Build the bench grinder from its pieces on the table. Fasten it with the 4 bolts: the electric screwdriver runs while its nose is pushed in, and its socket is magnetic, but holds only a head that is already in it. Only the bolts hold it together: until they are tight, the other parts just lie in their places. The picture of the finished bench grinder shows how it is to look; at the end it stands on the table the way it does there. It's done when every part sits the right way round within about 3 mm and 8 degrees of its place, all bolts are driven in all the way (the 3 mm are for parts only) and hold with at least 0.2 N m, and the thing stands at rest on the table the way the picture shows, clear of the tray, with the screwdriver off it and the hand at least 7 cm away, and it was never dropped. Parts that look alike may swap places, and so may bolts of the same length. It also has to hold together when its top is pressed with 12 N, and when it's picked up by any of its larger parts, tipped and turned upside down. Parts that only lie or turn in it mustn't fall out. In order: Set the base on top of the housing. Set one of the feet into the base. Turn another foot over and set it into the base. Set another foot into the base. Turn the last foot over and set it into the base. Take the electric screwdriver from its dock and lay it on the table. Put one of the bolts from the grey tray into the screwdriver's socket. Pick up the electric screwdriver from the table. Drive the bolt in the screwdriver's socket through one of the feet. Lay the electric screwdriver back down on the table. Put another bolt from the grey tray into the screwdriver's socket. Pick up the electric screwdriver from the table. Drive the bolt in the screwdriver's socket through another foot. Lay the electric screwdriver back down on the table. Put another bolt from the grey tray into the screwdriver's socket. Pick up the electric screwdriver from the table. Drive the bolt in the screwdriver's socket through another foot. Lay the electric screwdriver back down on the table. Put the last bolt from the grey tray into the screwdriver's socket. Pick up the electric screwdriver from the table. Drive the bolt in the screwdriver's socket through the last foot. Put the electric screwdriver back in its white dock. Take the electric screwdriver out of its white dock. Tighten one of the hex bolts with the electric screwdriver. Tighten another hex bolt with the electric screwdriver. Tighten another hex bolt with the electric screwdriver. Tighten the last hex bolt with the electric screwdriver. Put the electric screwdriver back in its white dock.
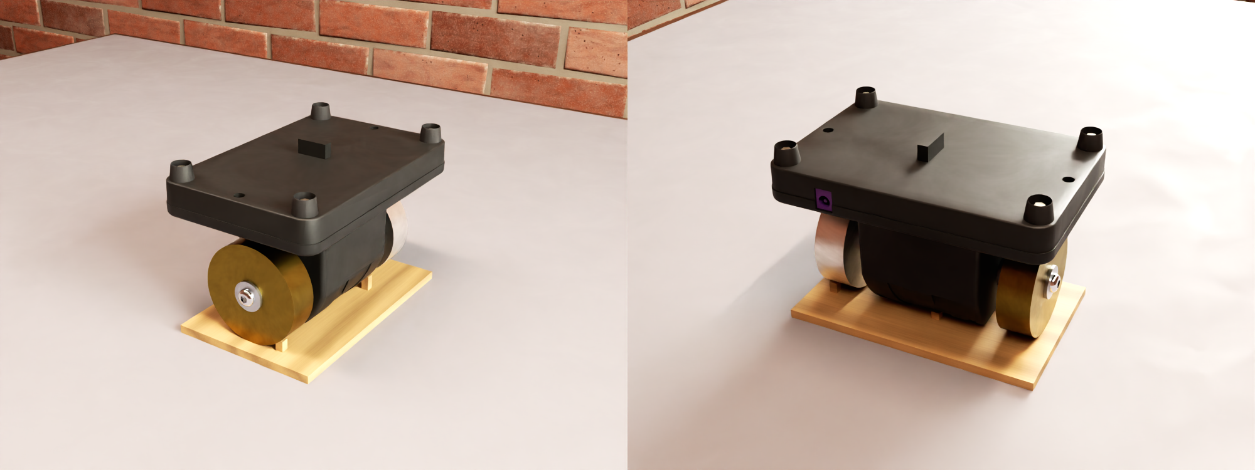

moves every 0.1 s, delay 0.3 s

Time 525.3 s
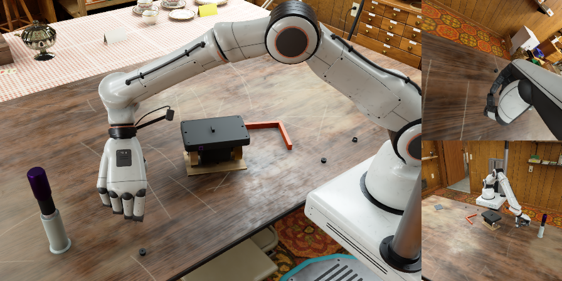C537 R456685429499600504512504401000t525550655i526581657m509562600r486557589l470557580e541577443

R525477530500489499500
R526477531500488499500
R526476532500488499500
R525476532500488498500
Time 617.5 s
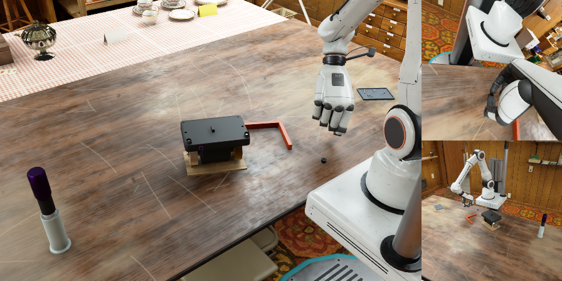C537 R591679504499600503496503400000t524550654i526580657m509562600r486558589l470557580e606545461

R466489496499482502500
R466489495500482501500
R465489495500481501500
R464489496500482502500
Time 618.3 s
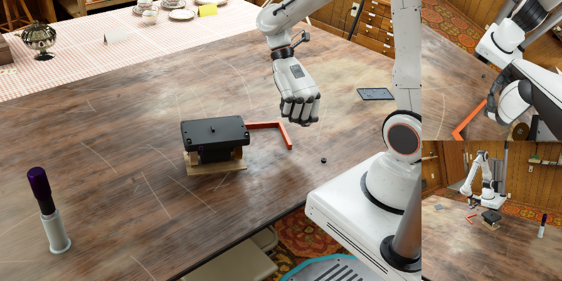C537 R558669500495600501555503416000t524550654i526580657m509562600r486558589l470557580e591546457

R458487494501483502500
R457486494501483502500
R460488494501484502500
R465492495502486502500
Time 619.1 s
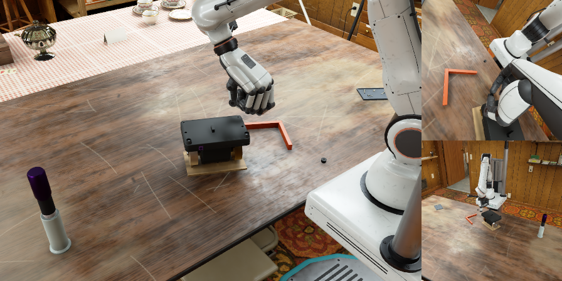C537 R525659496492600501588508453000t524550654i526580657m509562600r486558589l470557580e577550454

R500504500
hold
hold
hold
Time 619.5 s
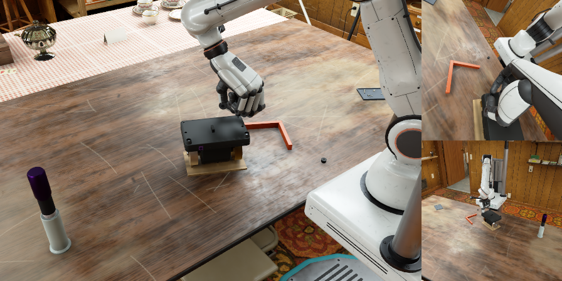C537 R519662496490600501590509458000t524550654i526580657m509562600r486558589l470557580e574552455

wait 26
R502500500
R502501500501500499500
R502501501
R501501501
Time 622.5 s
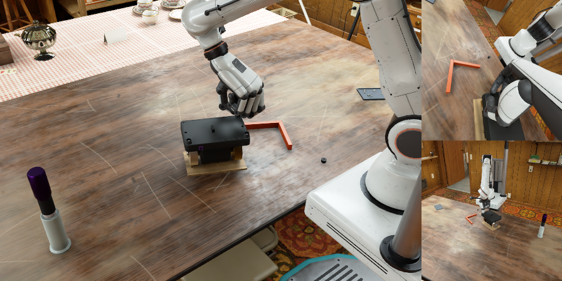C537 R519662496490599501590510458000t524550654i526580657m509562600r486558589l470557580e574552455

R502501501
hold
hold
R501499499
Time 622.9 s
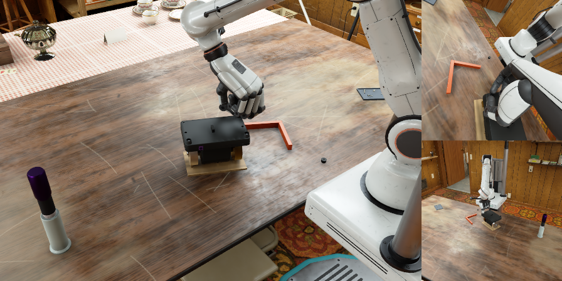C537 R520663496491600502590509458000t524550654i526580657m509562600r486558589l470557580e573552455

hold
hold
hold
hold
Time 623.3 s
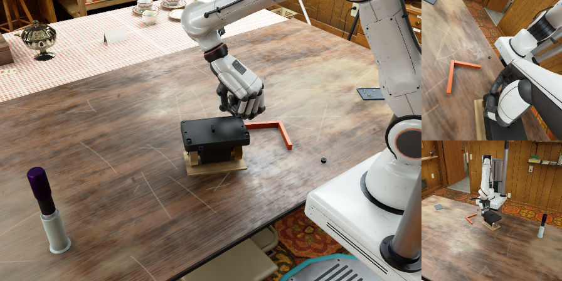C537 R520663496491600502590509458000t524550654i526580657m509562600r486558589l470557580e573552455

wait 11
Ri500499500
Rt500501500i500499500
Rt500499500i500501500
Rt500498500i500502500
Rt500497500i500503500
Rt500497500i499503500
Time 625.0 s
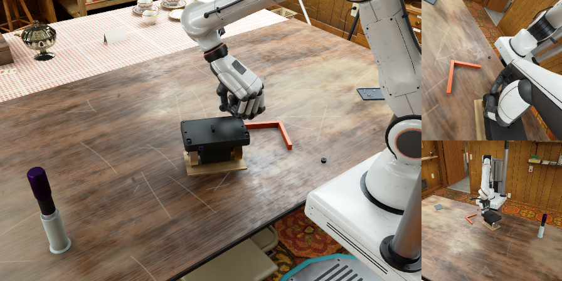C537 R520663496491600502590509458000t524550655i526580657m509562600r486558589l470557580e573552455

Rt500496500i499506500m500500502r500500502l500499502
Rt500498500m500500503r500500503
Rm500500503r500500503l500500503
Rm500500503r500500503l500500503
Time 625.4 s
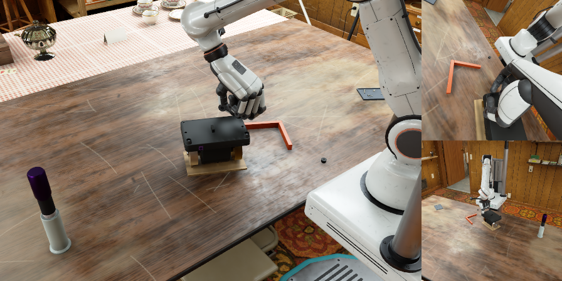C537 R520663496491600502590509458005t524547655i525584657m509562600r486558589l470556580e573552455

hold
hold
hold
hold
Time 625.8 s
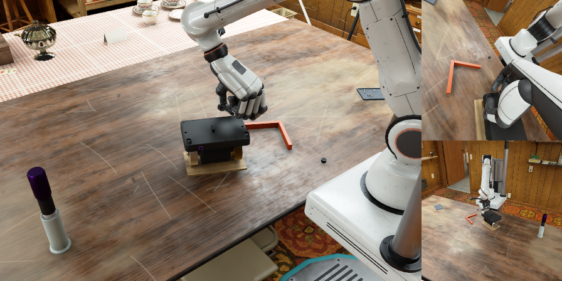C537 R520663496491600502590509458009t524545655i525589657m509561604r486557593l469556584e573552455

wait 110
R501497500
R502494500
R504491502499501501500
R507491504497501501500t500499500i499501499
R513495506493500503500t500498500
R521501507490500505500i500501500
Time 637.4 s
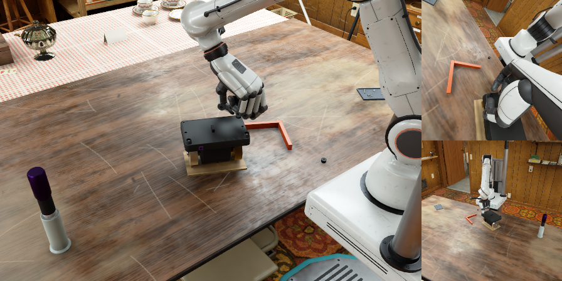C537 R520662496491600502590509458009t524545655i525589657m509561605r486557593l469556585e574551455

R530508506487500506500
R537514504485501507500
R541517499484502508500
R543516494484502509500
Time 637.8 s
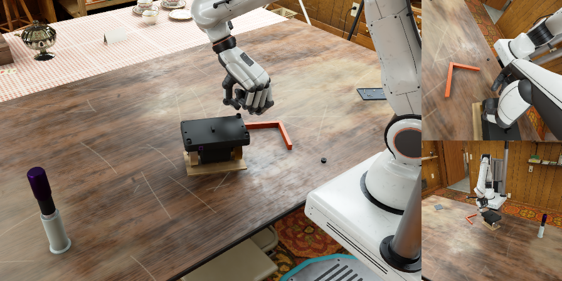C537 R527661498485598490589509456011t524543654i525590657m509561605r486557593l469556585e579550458

R540514490485503510500
R538513487486504510500
R535512485488504510500
R533511485489504510500
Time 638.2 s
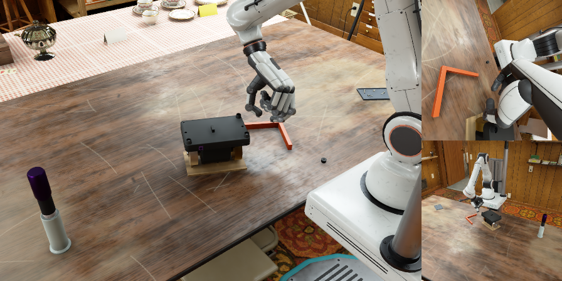C537 R541667496473592470587510452011t524543655i525590657m509561605r486557593l469556585e586549461

R533511485490506507500
R534512485490509504500
R535513486490511501500
R537514487490513499500
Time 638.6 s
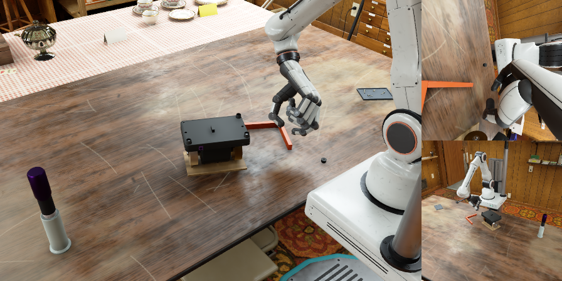C537 R555672489455578456582515444011t524543655i525590657m509561605r486557593l469556585e594548464

R536516488491513498500
R531516490492512498500
R524516493494510498500
R516514495496507498500
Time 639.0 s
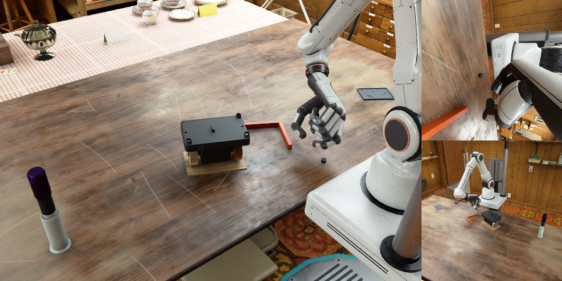C537 R572678482443568454568508427011t524543655i525590657m509561605r486557593l469556585e603550471

R508511497498503499500
R503508499
R501504500
hold
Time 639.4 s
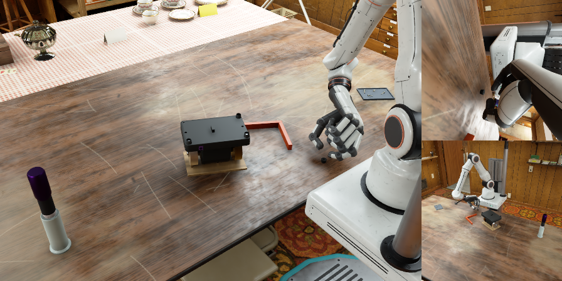C537 R581685480437564456557500418011t524543655i525590657m509561605r486557593l469556585e607553478

hold
hold
hold
hold
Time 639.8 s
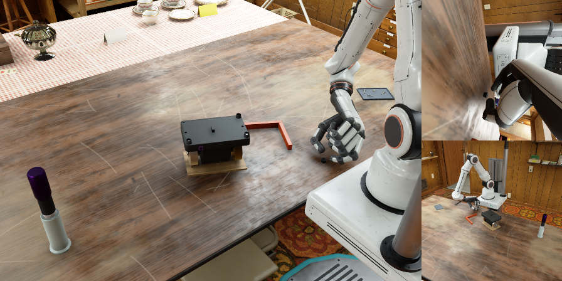C537 R581686480437564456557500418011t524543655i525590657m509561605r486557593l469556585e607554479

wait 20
R500501499
R500502499
R500504499
R500505500
R500505500
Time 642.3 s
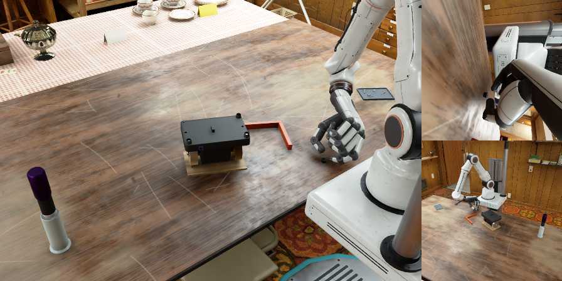C537 R581687480437565456557500418011t524543655i525590657m509561605r486557593l469556585e607554479

R500505500
R500504499
R500502499
hold
